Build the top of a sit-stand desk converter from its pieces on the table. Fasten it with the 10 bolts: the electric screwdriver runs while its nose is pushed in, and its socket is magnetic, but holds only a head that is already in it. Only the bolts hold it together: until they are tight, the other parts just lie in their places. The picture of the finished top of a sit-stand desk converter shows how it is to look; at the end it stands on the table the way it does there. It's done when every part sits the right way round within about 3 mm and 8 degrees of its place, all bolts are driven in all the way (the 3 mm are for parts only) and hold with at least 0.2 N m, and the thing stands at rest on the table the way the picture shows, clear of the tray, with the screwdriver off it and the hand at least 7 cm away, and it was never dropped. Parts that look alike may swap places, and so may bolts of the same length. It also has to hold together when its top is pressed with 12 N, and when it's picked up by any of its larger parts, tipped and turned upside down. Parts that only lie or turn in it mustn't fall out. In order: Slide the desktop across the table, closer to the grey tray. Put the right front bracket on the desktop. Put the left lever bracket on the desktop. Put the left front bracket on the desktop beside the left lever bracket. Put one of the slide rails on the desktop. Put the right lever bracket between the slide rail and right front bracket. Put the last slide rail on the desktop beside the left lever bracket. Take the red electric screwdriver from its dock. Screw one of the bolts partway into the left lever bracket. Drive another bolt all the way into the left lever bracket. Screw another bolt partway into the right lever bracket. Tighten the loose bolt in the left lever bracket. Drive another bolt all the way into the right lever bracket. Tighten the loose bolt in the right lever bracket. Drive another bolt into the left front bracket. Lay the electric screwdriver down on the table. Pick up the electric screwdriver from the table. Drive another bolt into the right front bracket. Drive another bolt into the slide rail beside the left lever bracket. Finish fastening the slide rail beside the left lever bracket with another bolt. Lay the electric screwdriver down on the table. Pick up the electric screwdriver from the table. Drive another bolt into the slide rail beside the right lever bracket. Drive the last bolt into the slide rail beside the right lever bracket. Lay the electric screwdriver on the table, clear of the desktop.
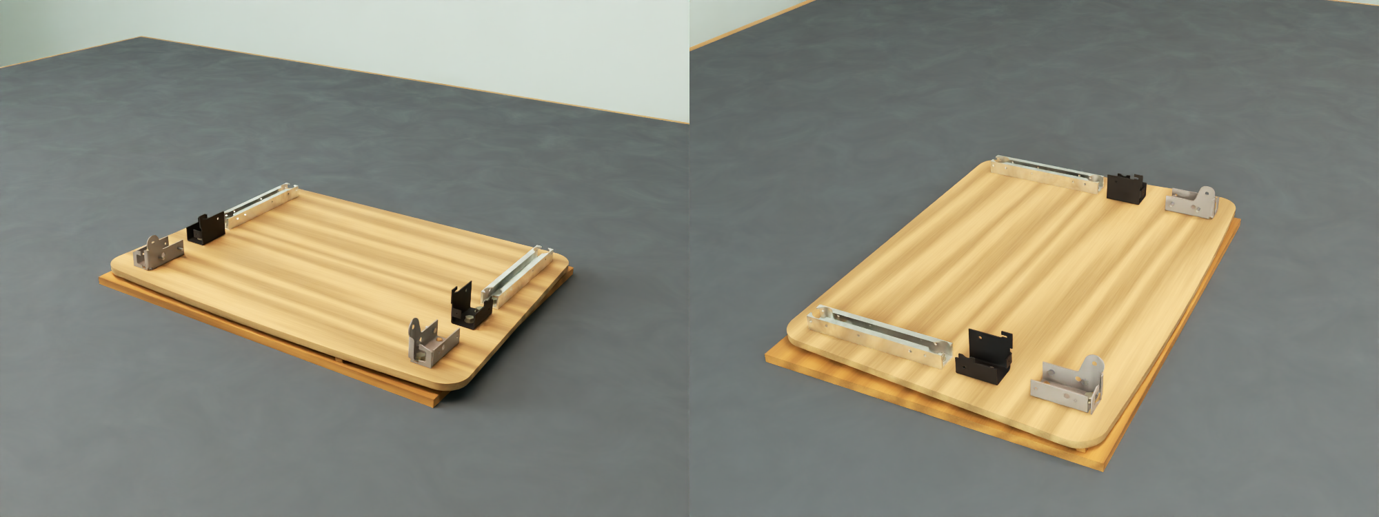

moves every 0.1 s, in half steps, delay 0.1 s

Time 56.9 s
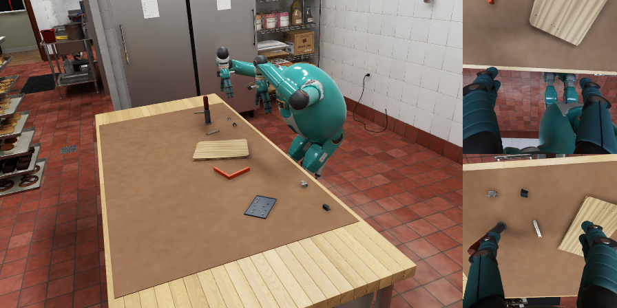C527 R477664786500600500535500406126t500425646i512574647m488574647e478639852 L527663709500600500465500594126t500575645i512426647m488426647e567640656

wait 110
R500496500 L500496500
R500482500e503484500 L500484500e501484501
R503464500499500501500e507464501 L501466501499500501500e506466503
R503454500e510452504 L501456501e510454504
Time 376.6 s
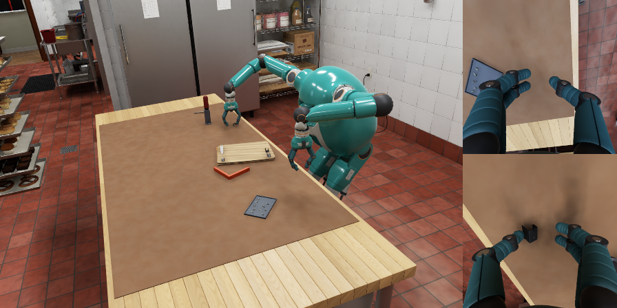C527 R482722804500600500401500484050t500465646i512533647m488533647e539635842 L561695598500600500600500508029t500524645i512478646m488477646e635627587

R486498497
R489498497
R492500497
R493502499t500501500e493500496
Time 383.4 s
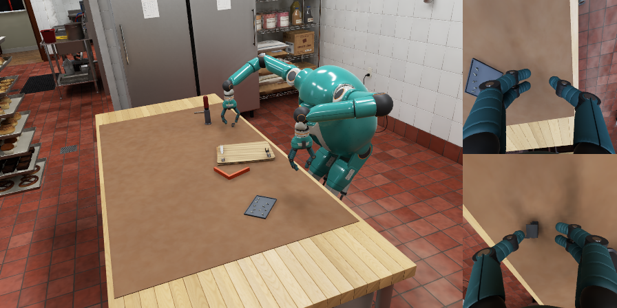C527 R481720805500600500400500502050t500466646i512533647m488533647e539633842 L561695598500600500600500508029t500524645i512478646m488477646e634627587

R504522501
R500516500
hold
hold
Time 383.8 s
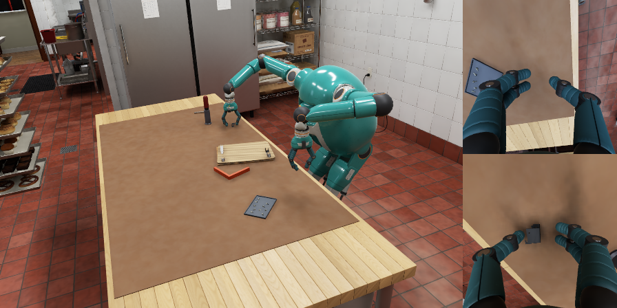C527 R482723805500600500400500504050t500466646i512533647m488533647e539635842 L561695598500600500600500508029t500524645i512478646m488477646e634627587

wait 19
R497500500
R494498500
R492496500
R489492500499502501500
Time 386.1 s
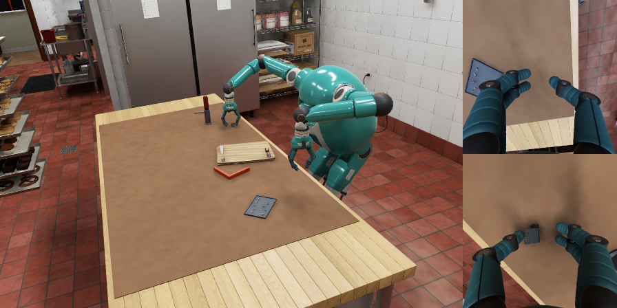C527 R480722805500600500400500504050t500466646i512533647m488533647e538635842 L561695598500600500600500508029t500524645i512478646m488477646e634627587

R487490499
R487490501
R487490501
R487490501
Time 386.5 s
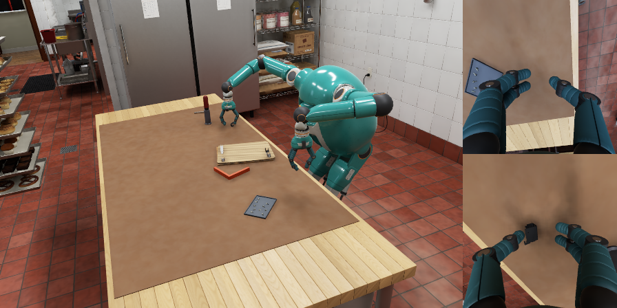C527 R478720805500600499400500505050t500466646i512533647m488533647e538636842 L561695598500600500600500508029t500524645i512478646m488477646e634627587

R489492500
R489496500
R492498500
R494498500
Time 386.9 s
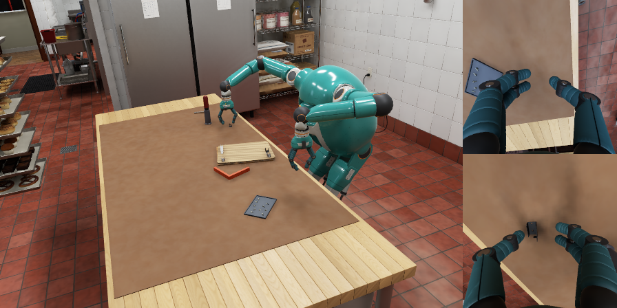C527 R475719805500600499400500505050t500466646i512533647m488533647e537637841 L561695598500600500600500508029t500524645i512478646m488477646e634627587

R496496499
R497494500
R500492500
R501490501
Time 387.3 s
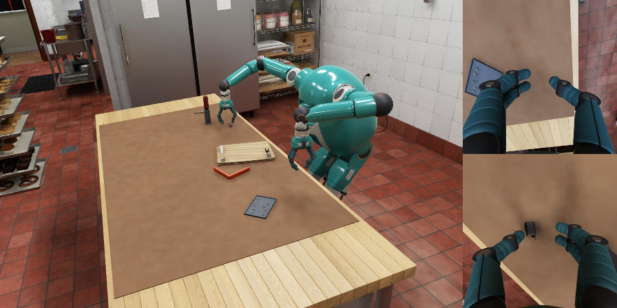C527 R475718805500600499400500505050t500466646i512533647m488533647e536636841 L561695598500600500600500508029t500524645i512478646m488477646e634627587

R500484500
R500480500
R500486500
hold
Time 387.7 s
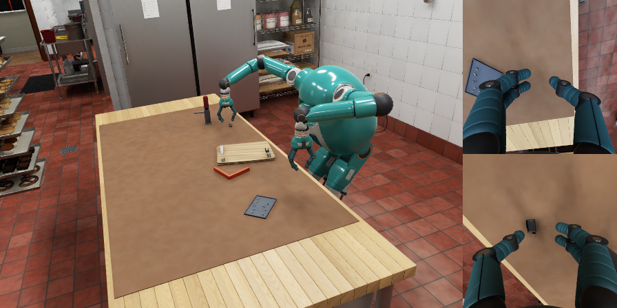C527 R475715805500600500400500505050t500466646i512533647m488533647e537635841 L561695598500600500600500508029t500524645i512478646m488477646e634627587

hold
R500500500
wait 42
R506502500t500505500i500495500m500495500
R514506500501498499500
R520512500t500506500i500495500m500495500
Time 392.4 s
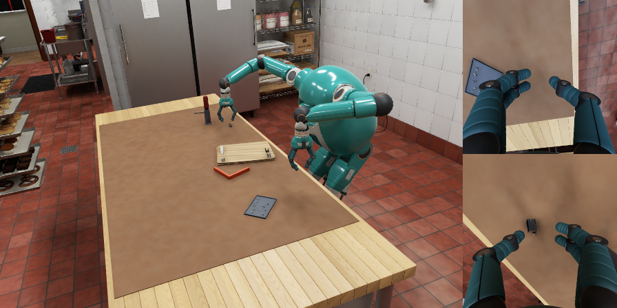C527 R476715805500600500400500505045t500468646i512531647m488531647e538634842 L561695598500600500600500508029t500524645i512478646m488477646e634627587

R518516501t500505500i500495500m500495500
R514518503t500504499i500497499m500497499
R507520501t500505498i500496499m500496499
R503522500t500505499i500496499m500496499
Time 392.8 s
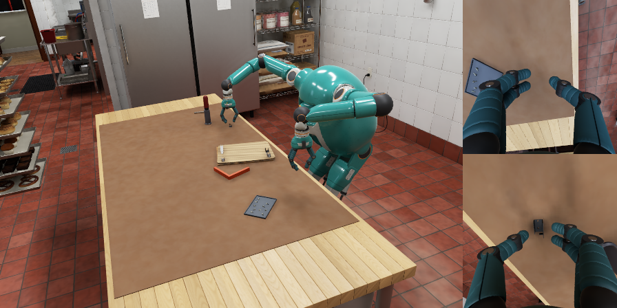C527 R479718805500600500400500504034t500474645i512526646m488525646e538634842 L561695598500600500600500508029t500524645i512478646m488477646e634627587

R500520500
R500516500t500498501i500500501m500500501
R500514500
R500510500
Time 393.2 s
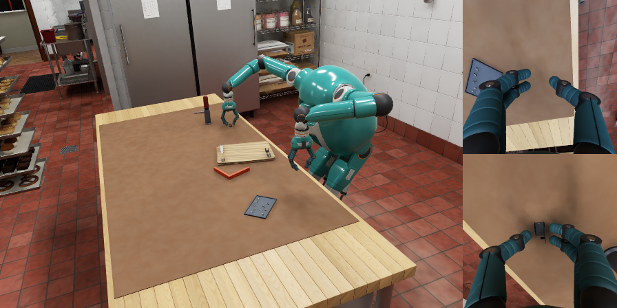C527 R479722805500600500400500504029t500477645i512523646m488523646e538636842 L561695598500600500600500508029t500524645i512478646m488477646e634627587

hold
hold
R500500500
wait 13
R499502499500498500500
R499504499
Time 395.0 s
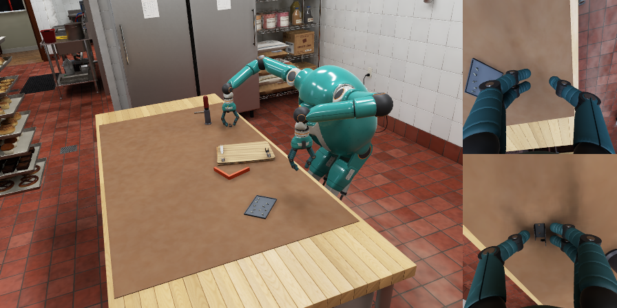C527 R479723805500600500400500504032t500475645i512524647m488524647e538636842 L561695598500600500600500508029t500524645i512478646m488477646e634627587

R500504500
R501504501
R500504500
R500504500
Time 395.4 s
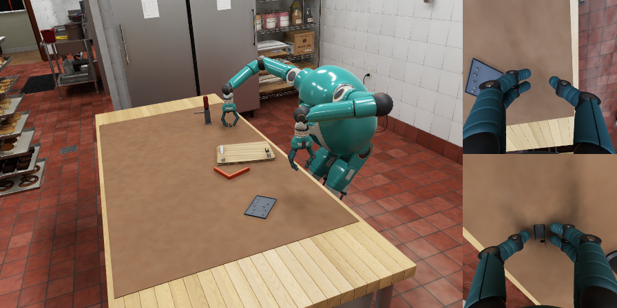C527 R479724805500600500400500503032t500475645i512524647m488524647e537637842 L561695598500600500600500508029t500524645i512478646m488477646e634627587

R500500500
Rm500501500
hold
hold
Ri500501500
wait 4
Rt500501500i500499500m500499500
Rt500505500i500495500m500495500
hold
Rt500505500i500495500m500495500
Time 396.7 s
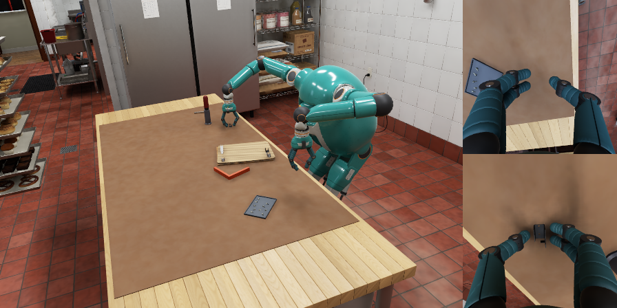C527 R479724805500600500400500503027t500478645i512522647m488522647e537637842 L561695598500600500600500508029t500524645i512478646m488477646e634627587

Rt500505500i500495500m500495500
Rt500505500i500495500m500495500
Rt500505500i500495500m500495500
Rt500505500i500494500m500494500
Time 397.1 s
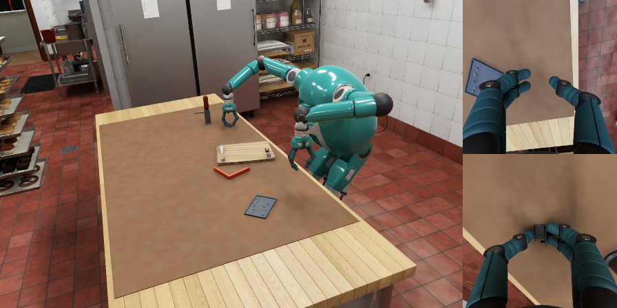C527 R479724805500600500400500503016t500483645i512517647m488516647e537637842 L561695598500600500600500508029t500524645i512478646m488477646e634627587

Rt500501499i500498499m500498499
R500500500500498500500t500505498i500496498m500496498
Rt500510496i500493497m500493497
Rt500512495i500492497m500492497
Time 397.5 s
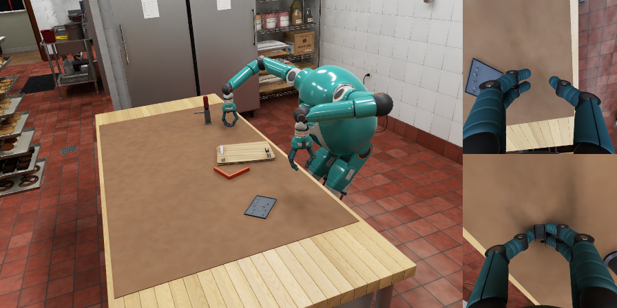C527 R479724805500600500400500502014t500484646i512515647m488515647e537637842 L561695598500600500600500508029t500524645i512478646m488477646e634627587

Ri500492497m500492497
Ri500491497m500491497
hold
Rt500510496
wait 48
R500492500
R500472500
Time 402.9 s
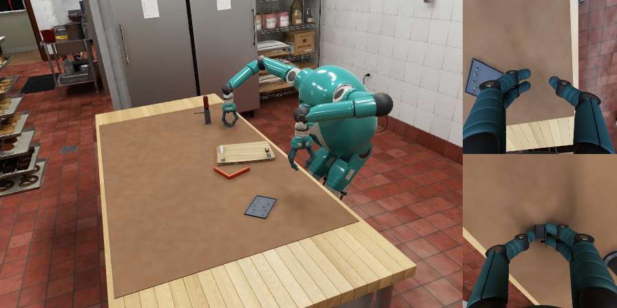C527 R479724805500600500400500502013t500485645i512515647m488515647e538637842 L561695598500600500600500508029t500524645i512478646m488477646e634627587

R499446496500498500500
R499426487500490500500
R497428466500472500500
R495452434500446500500
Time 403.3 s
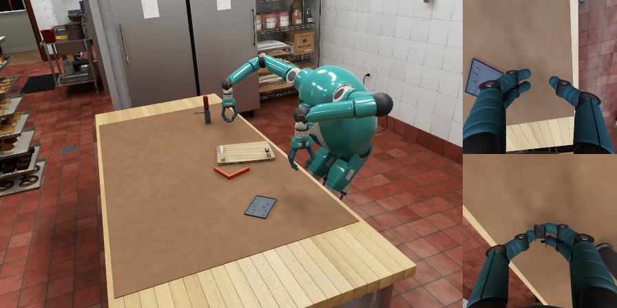C527 R479711803500600500400500496013t500485645i512515647m488515647e539632842 L561695598500600500600500508029t500524645i512478646m488477646e634627587

R492478408500426500500
R492492400500418500500
R494498398500416500500
R492498397500416500500
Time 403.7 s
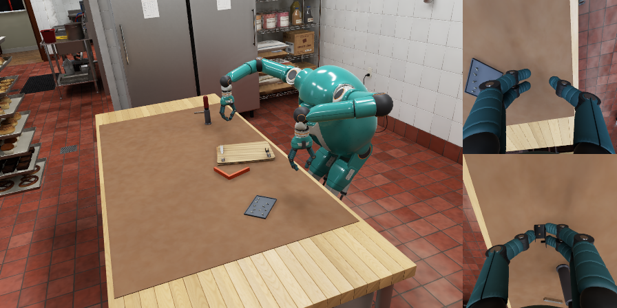C527 R478707784500600500417500444013t500485645i512515647m488515647e528643836 L561695598500600500600500508029t500524645i512478646m488477646e634627587

R491500398500416500500e443542441
R491500398500416500500
R492500397500416500500
R494504398500416500500
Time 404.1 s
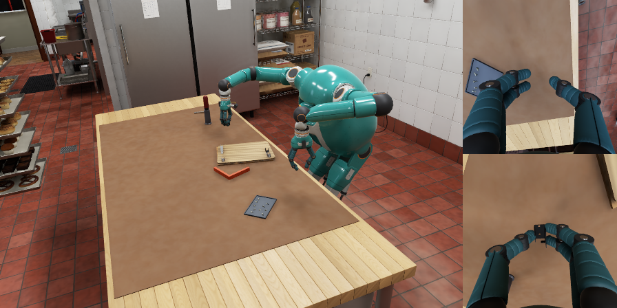C527 R476706761500600500467500406013t500485645i512515647m488515647e516652821 L561695598500600500600500508029t500524645i512478646m488477646e634627587

R491500398499416501500
R490500400500416500500
R491500398500416500500
R491500398500416500500
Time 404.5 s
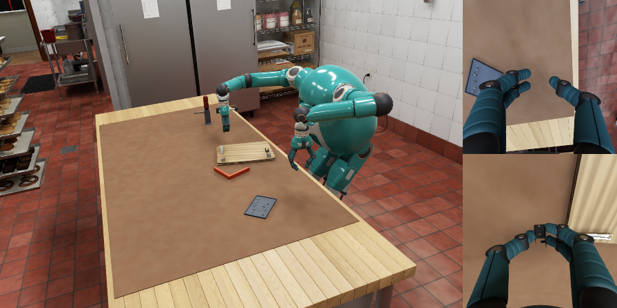C527 R474707739500600500530500405013t500485645i512515647m488515647e507657802 L561695598500600500600500508029t500524645i512478646m488477646e634627587

R491500398499416501500
R491500398499416501500
R492500400499416501500
R492500400499416501500
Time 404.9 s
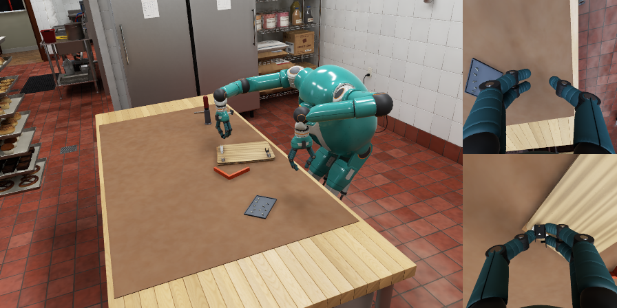C527 R472707716501600499581499441013t500485645i512515647m488515647e503657781 L561695598500600500600500508029t500524645i512478646m488477646e634627587

R494502404499420501500
R494502415500430503500
R494508435500446503500
R497518460500466500500
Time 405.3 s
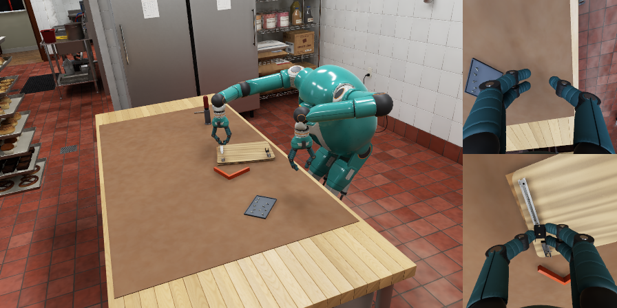C527 R470707696500600500600500494013t500485645i512515647m488515647e504656762 L561695598500600500600500508029t500524645i512478646m488477646e634627587

R498518482500484500500
R500510494
R500502500499500501500
hold
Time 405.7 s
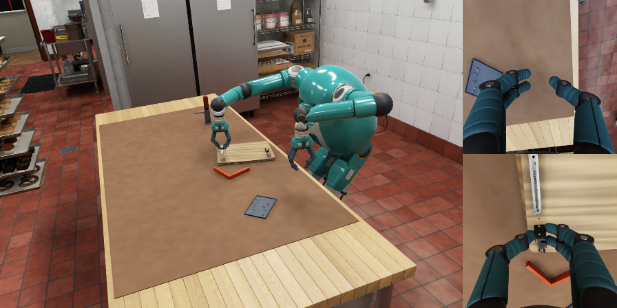C527 R470710693500600500600500505013t500485645i512515647m488515647e504656759 L561695598500600500600500508029t500524645i512478646m488477646e634627587

hold
hold
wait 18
R500510500500498500500
R500520500500496500500e499504501
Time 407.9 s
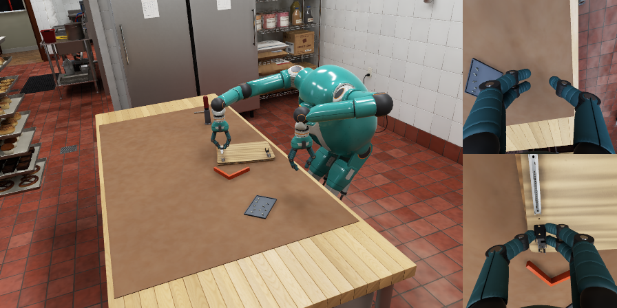C527 R470710693500600499600500505013t500485645i512515647m488515647e504657759 L561695598500600500600500508029t500524645i512478646m488477646e634627587

R500530500500496500500
R499534499500496500500
R500532500
R500526500
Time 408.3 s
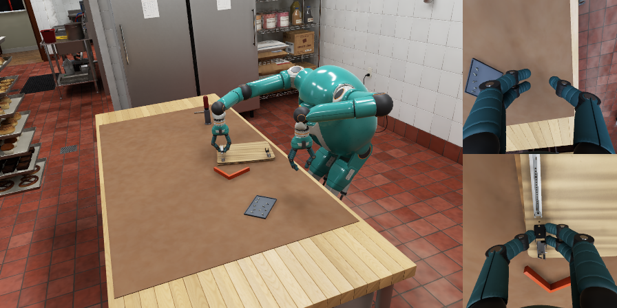C527 R470717693500600500600500508013t500485645i512515647m488515647e504659759 L561695598500600500600500508029t500524645i512478646m488477646e634627587

R500516500
hold
hold
hold
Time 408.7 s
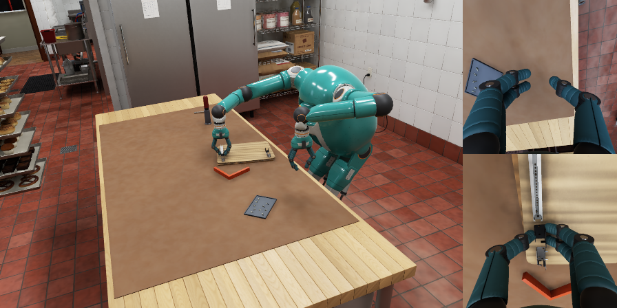C527 R470719693500600500600500508013t500485645i512515647m488515647e505661759 L561695598500600500600500508029t500524645i512478646m488477646e634627587

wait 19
R500502500
R499504499
hold
R501502499
R503502500
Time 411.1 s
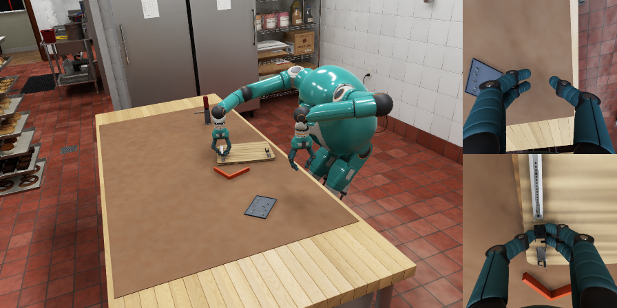C527 R470720693500600500600500508013t500485645i512515647m488515647e505661759 L561695598500600500600500508029t500524645i512478646m488477646e634627587

R501504501
hold
R500502500
R500500500
hold
